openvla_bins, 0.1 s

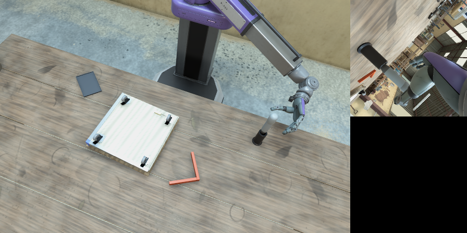R 452 18 1133, -95 28 -17, 32 89 -32, 93, tips 15 -10 122, 21 103 119, 4 105 122, -12 106 119, -29 101 99. Base. Camera 1107, 5 -53 -85

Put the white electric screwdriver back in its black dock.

done
